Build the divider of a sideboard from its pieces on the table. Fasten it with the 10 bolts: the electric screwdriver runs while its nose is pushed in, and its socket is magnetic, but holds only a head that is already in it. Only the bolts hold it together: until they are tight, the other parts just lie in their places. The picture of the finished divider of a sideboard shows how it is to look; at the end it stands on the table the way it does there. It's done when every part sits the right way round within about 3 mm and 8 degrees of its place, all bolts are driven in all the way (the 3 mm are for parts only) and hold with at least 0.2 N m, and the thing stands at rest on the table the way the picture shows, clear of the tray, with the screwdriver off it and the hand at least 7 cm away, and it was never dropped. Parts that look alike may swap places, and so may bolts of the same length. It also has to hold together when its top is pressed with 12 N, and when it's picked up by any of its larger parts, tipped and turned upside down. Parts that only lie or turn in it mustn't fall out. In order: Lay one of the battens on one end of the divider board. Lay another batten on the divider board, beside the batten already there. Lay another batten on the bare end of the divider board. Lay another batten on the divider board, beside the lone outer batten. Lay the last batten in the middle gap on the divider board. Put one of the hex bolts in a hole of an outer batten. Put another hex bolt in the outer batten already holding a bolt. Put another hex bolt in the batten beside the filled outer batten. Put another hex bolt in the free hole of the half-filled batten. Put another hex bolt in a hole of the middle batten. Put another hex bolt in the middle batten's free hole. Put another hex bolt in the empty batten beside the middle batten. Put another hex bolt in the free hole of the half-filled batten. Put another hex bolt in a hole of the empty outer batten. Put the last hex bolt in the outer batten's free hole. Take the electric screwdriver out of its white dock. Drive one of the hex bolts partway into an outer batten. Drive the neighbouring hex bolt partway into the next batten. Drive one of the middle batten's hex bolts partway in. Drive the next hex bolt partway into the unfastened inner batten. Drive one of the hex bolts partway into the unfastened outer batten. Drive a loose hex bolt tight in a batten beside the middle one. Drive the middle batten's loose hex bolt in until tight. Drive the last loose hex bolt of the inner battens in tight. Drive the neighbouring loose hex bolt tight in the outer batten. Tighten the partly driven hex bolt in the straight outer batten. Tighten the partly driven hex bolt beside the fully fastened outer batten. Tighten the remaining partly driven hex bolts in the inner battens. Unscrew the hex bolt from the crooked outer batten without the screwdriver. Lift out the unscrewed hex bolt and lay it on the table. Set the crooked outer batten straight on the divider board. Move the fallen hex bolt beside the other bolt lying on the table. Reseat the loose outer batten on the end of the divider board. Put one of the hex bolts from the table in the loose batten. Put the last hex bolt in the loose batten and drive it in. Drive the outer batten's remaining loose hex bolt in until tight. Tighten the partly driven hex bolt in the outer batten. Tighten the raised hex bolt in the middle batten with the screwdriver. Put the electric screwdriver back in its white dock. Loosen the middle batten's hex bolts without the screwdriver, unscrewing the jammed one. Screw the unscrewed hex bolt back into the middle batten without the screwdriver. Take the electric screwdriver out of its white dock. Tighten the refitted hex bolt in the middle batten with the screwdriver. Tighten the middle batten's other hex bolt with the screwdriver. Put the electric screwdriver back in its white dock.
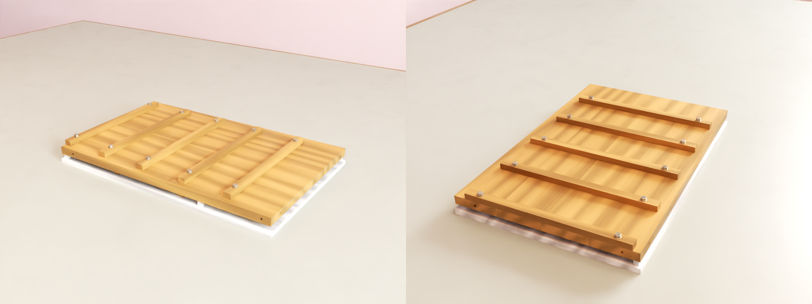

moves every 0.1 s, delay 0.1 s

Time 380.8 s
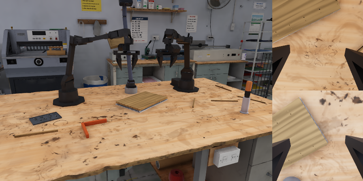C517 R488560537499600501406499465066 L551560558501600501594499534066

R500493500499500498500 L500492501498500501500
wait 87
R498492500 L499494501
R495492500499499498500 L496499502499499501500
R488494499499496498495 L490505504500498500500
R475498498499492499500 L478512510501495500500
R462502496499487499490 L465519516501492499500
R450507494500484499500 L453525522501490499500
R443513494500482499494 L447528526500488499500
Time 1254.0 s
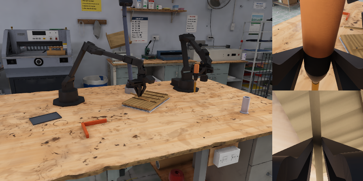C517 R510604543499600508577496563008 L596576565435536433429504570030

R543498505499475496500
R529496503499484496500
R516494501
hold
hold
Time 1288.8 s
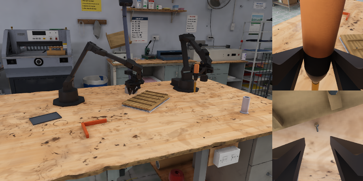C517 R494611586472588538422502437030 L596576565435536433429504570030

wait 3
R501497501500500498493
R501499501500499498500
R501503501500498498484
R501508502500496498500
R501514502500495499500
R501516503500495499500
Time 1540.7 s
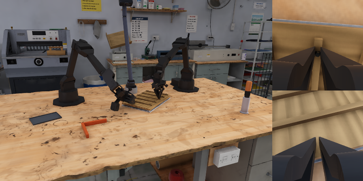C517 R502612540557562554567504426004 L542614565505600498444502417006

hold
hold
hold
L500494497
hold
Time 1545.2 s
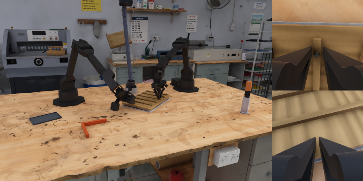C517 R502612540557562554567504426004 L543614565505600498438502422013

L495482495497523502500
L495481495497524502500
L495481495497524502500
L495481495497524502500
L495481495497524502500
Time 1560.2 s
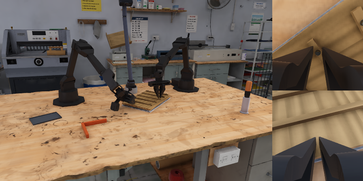C517 R502612540557562554567504426004 L543613565505600497404504472011

hold
L497491497498500502489
hold
hold
hold
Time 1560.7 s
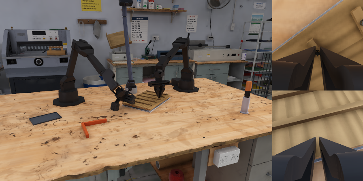C517 R502612540557562554567504426004 L543613565505600497404504472005

hold
hold
hold
hold
hold
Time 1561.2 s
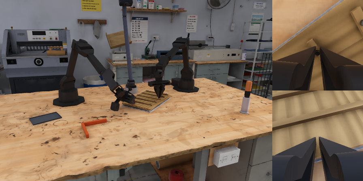C517 R502612540557562554567504426004 L543613565505600497404504472005

hold
hold
hold
hold
hold
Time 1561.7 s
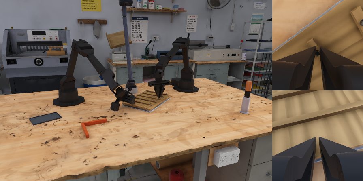C517 R502612540557562554567504426004 L543613565505600498404504472004

hold
hold
hold
hold
hold
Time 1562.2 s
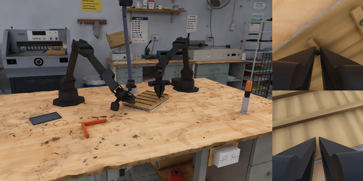C517 R502612540557562554567504426004 L543613565505600498404504472004

hold
hold
hold
hold
hold
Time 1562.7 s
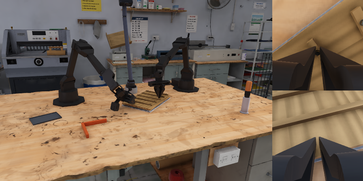C517 R502612540557562554567504426004 L543613565505600498404504472005

hold
hold
hold
hold
hold
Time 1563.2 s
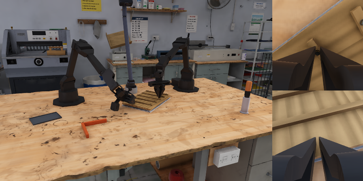C517 R502612540557562554567504426004 L543613566505600498404504472005

hold
hold
hold
hold
hold
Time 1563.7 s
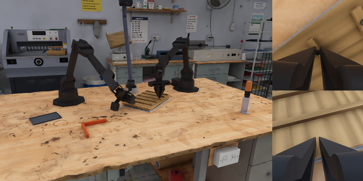C517 R502612540557562554567504426004 L543613565505600498404504472005

hold
hold
hold
hold
hold
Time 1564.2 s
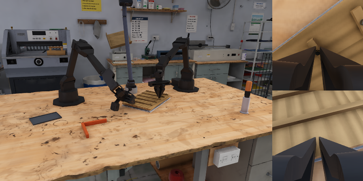C517 R502612540557562554567504426004 L543613566505600498404505472004

hold
hold
hold
hold
hold
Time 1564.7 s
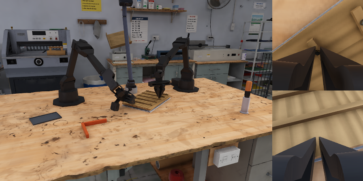C517 R502612540557562554567504426004 L543613565505600498404504472005

hold
hold
hold
hold
hold
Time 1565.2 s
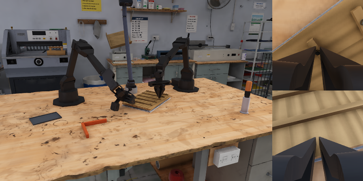C517 R502612540557562554567504426004 L543613565505600498404505472004

hold
hold
hold
hold
hold
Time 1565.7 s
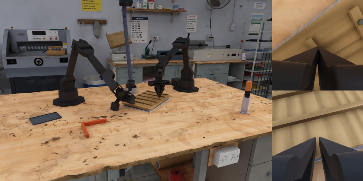C517 R502612540557562554567504426004 L543612565505600497404504472000

hold
hold
L499497499499500501500
R503492499499500498500 L498493497498500501500
hold
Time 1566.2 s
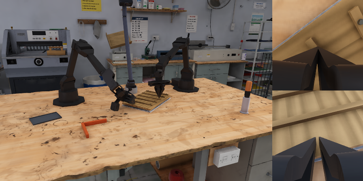C517 R502612540557562554567504426004 L543612565505600497404504472000

hold
hold
hold
hold
hold
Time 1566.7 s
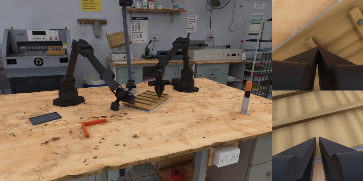C517 R502612540557562554567504426004 L543612565505600497404504472000

hold
hold
hold
hold
hold
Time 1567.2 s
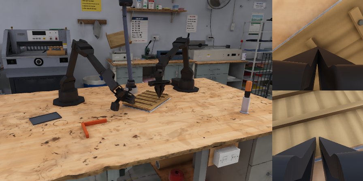C517 R502612540557562554567504426004 L543612565505600497404504472000

hold
hold
hold
hold
hold
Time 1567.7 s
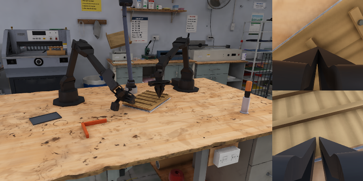C517 R502612540557562554567504426004 L543612565505600497404504472000

hold
hold
hold
hold
hold
